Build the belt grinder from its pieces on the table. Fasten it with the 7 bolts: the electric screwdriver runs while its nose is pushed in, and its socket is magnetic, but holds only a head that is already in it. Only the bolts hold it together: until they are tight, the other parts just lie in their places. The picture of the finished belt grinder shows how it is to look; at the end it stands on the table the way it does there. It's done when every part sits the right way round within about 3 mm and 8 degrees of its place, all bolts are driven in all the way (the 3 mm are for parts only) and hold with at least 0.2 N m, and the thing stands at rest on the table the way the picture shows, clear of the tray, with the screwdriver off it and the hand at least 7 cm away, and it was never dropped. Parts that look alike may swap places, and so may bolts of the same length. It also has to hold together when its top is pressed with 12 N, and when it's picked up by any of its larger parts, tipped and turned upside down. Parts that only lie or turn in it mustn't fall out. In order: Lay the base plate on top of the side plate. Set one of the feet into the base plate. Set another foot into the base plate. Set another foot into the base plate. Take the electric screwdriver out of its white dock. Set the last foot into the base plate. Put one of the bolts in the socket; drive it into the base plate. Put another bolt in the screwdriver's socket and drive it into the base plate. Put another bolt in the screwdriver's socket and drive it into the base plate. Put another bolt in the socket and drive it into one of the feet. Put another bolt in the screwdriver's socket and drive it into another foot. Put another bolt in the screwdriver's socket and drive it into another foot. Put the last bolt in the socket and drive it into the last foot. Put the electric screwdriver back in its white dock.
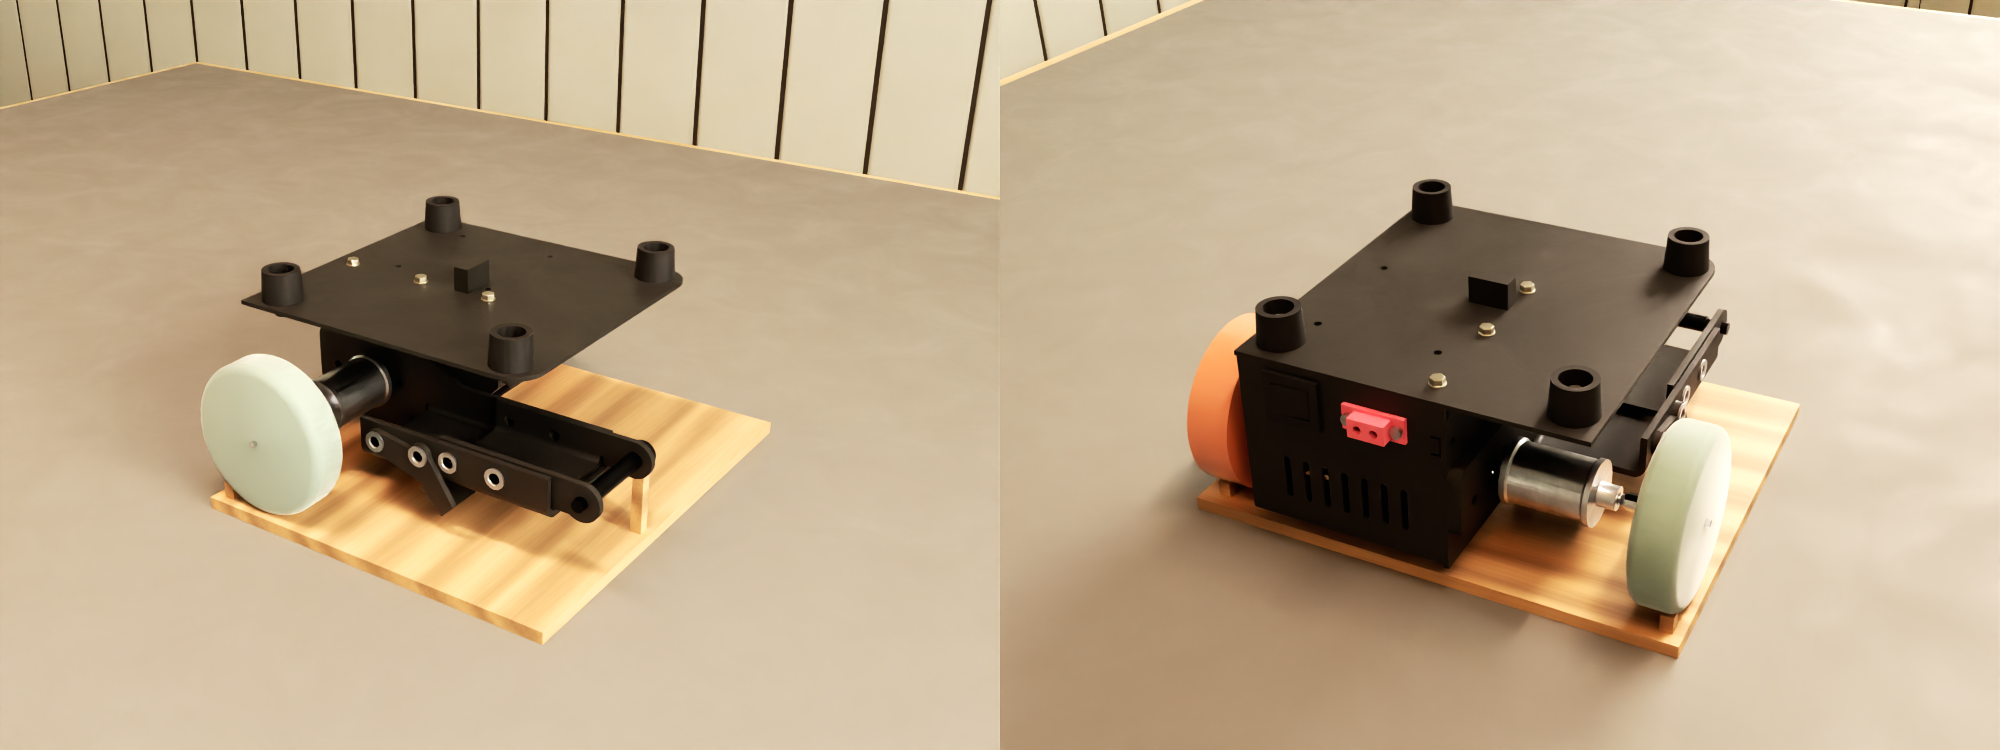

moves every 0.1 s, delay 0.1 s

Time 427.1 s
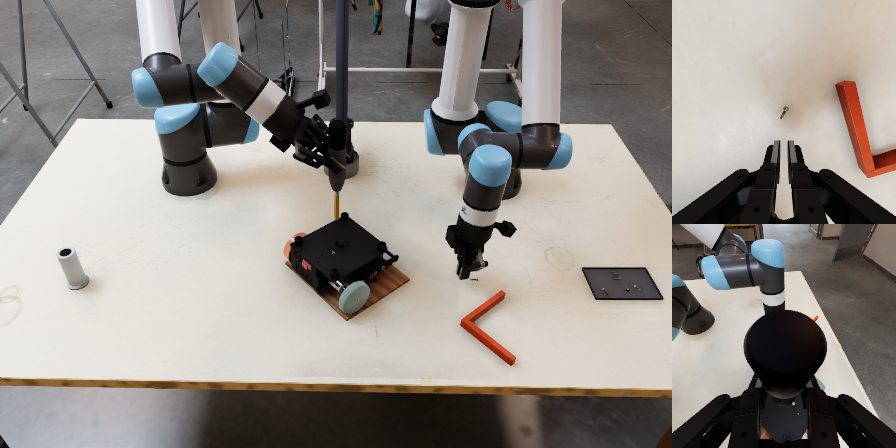C541 R501656478576563484481499402033 L570725472496600498528499404008

L499490494497475503500
L499489493497472504500
L499489493497472504500
L499490493497473505500
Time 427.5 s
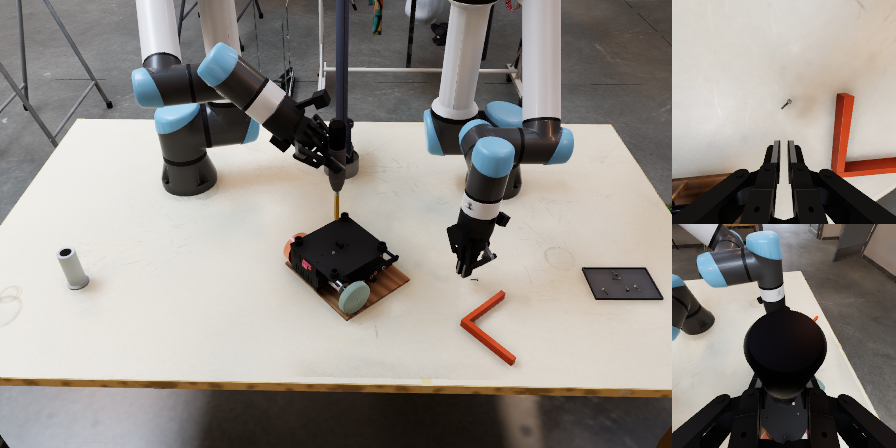C541 R501656478576563484481499402033 L569721469493599491560497420008

L499491494497477505500
L499494496498484503500
L500496498499490502500
L500498499
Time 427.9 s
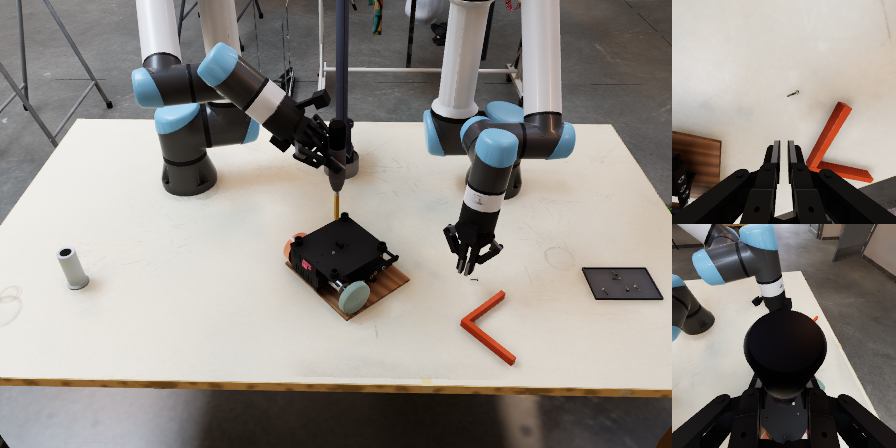C541 R501656478576563484481499402033 L569717467491598485583499445008

hold
hold
hold
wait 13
L500501500500501500500
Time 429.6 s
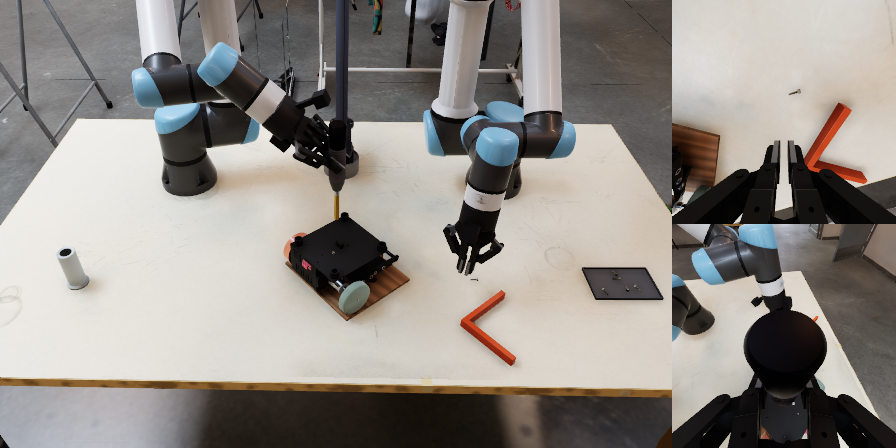C541 R501656478576563484481499402033 L569717467491598484585500448008

L501502501500505499500
L503503503501511498500
L504504505501519496500
L505506506501524496500
